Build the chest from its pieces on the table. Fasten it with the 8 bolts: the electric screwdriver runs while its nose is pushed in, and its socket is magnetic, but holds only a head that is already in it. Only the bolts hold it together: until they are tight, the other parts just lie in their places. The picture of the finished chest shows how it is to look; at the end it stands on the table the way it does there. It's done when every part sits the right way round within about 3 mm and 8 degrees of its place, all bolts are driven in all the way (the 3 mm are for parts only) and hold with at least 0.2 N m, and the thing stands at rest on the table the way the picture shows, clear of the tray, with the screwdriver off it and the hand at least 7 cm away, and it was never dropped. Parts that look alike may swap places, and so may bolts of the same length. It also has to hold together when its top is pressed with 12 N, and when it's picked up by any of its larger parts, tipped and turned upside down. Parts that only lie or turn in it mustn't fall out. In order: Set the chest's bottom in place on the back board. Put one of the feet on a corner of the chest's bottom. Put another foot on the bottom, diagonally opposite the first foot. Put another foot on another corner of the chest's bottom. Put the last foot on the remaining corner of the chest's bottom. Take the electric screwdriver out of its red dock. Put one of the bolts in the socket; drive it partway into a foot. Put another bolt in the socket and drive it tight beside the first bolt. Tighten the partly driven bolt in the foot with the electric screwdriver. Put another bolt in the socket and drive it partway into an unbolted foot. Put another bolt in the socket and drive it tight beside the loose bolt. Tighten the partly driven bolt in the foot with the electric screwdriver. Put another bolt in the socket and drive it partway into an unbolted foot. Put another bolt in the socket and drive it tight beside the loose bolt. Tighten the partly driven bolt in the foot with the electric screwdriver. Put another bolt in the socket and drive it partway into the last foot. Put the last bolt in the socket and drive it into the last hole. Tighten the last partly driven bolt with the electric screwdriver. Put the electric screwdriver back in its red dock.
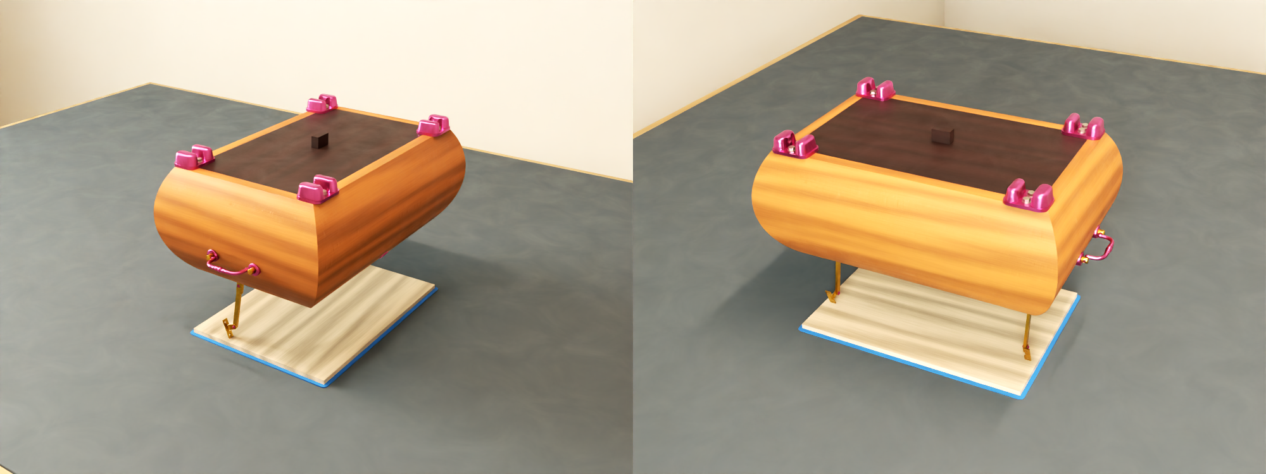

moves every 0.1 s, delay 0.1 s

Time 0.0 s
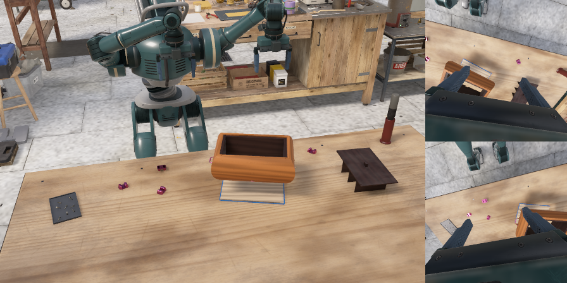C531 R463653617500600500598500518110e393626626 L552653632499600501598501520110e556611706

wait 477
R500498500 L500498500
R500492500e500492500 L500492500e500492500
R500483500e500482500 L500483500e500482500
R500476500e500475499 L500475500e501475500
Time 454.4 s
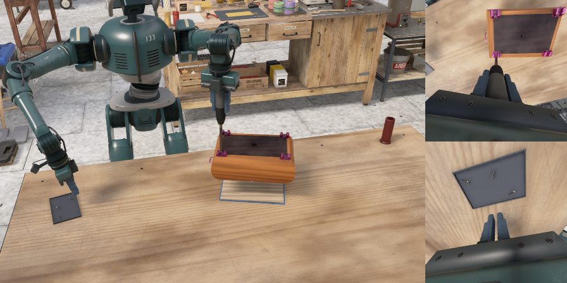C531 R370732548518598505469501595007e323639598 L502654552499600502593501464032e511617625

R466513491499530513500e500507500
R476512494499522509500
R486506496499513505500
R493502498499507503500
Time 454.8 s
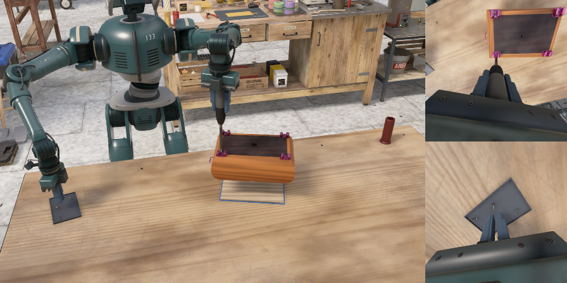C531 R358737544503600501507499600007e323642598 L502654552499600502593501464032e511616625

R497501499
R499501499500501501500
R499501500
hold
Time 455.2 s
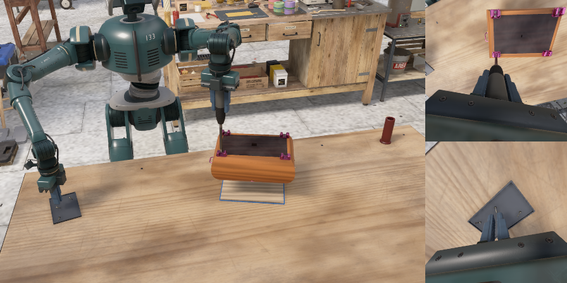C531 R356737544500600500512500599007e323642598 L502654552499600502593501464032e511616625

hold
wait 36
L500501501
L501504502
L501505502
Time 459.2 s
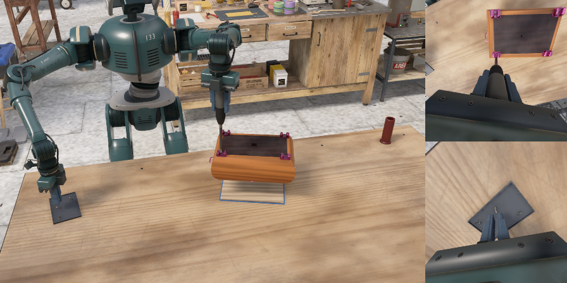C531 R356737544500600500512500599007e323642598 L502654553499600502593501464032e511616625

L501505501
L500504500
hold
L500501500
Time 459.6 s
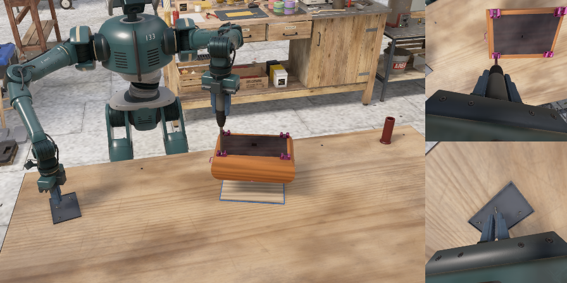C531 R356737544500600500512500599007e323642598 L502657553499600502593501464032e513618626

hold
L500500501
hold
hold
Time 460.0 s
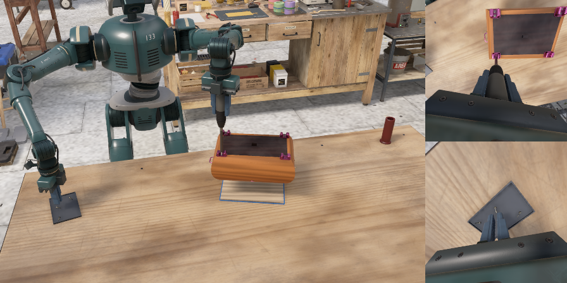C531 R356737544500600500512500599007e323642598 L502657553499600502593501464032e513618626

L499500499
hold
L500501499
L500501500
L500501500
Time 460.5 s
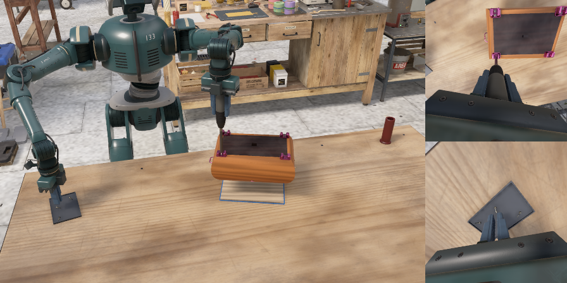C531 R356737544500600500512500599007e323642598 L502658553499600502593501464032e513618625

L500501500
hold
L500500500
hold
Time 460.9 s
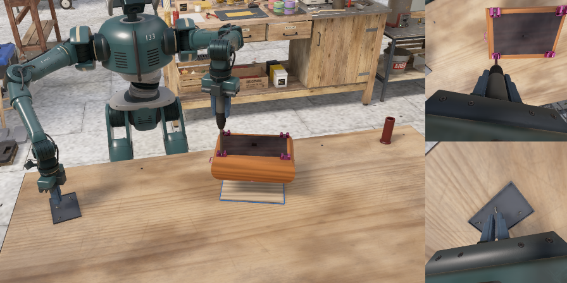C531 R356737544500600500512500599007e323642598 L502658552499600502593501464032e513619625

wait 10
L500500500
hold
hold
hold
hold
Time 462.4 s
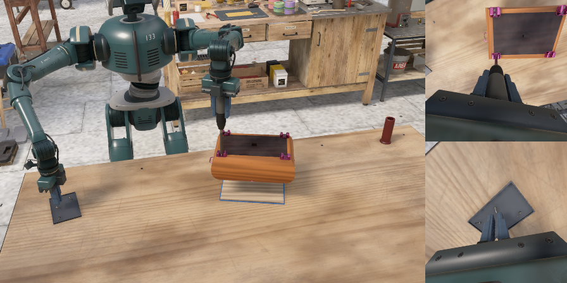C531 R356737544500600500512500599007e323642598 L502659552499600502593501464032e513619625

hold
L500500501
hold
L499500501
L499499500
L499499499
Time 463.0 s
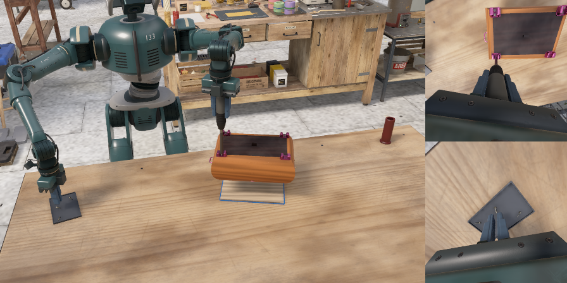C531 R356737544500600500512500599007e323642598 L502659553499600502593501464032e513619626

hold
L500499499
hold
L501500499
